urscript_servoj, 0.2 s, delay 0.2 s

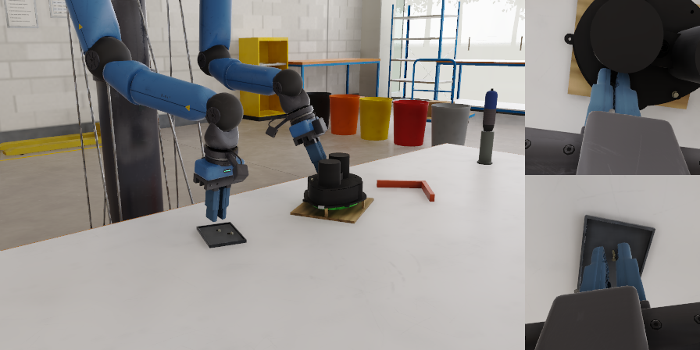R joints -20 12 66 3 -88 -162, 434 -72 43, -19 0 -98, -3 100 1, 13. L joints 1 -14 101 -10 -64 26, 429 255 90, 39 16 -91, 41 -91 1, 6. Torso joints 804. Base. Camera 1277 -635 389, -75 61 -25, 64 77 -1
servoj([-0.3530, 0.2157, 1.1559, 0.0539, -1.5359, -2.8268]) # right
rq_move(221) # right
servoj([0.0121, -0.2492, 1.7619, -0.1769, -1.1102, 0.4580]) # left
rq_move(239) # left
set_torso([0.804])
set_base([0.000, 0.000, 0.0000])

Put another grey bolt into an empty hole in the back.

servoj([0.0064, -0.2464, 1.7552, -0.1802, -1.1078, 0.4649]) # left
rq_move(255) # left
set_base([0.000, 0.000, -0.0001])
